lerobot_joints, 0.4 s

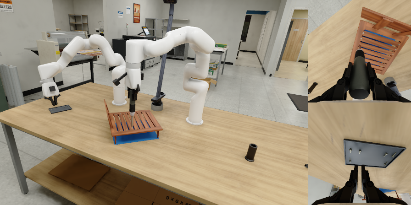R joints 98 -31 -143 112 0 54 59, 432 -656 65, 10 35 -93, -96 29 0, 8. L joints 8 7 26 99 -4 74 4, 496 57 290, 1 0 -100, -50 -87 0, 32. Camera 1315 540 646, -85 -37 -38, -42 91 5
{"right_j1.pos": 98.2, "right_j2.pos": -30.9, "right_j3.pos": -143.2, "right_j4.pos": 111.8, "right_j5.pos": -0.1, "right_j6.pos": 53.9, "right_j7.pos": 59.4, "right_grip.pos": 9, "left_j1.pos": 8.0, "left_j2.pos": 7.1, "left_j3.pos": 25.8, "left_j4.pos": 99.1, "left_j5.pos": -3.5, "left_j6.pos": 74.0, "left_j7.pos": 4.5, "left_grip.pos": 36}

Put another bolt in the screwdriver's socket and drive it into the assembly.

{"right_j1.pos": 97.5, "right_j2.pos": -33.2, "right_j3.pos": -144.2, "right_j4.pos": 112.3, "right_j5.pos": 0.8, "right_j6.pos": 50.3, "right_j7.pos": 62.1, "right_grip.pos": 10, "left_j1.pos": 8.0, "left_j2.pos": 7.1, "left_j3.pos": 25.8, "left_j4.pos": 98.9, "left_j5.pos": -3.5, "left_j6.pos": 74.2, "left_j7.pos": 4.5, "left_grip.pos": 0}
